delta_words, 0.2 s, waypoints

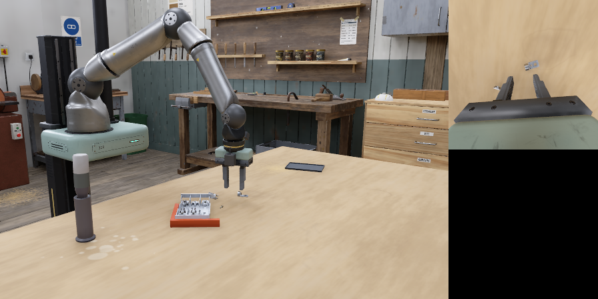R 30 388 1225, 1 100 5, 93 1 -36, 42. Base. Camera 430, 0 22 98, 100 0 0

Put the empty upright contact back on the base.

R right 18 down 5 away 11 ccw 8 B500500500
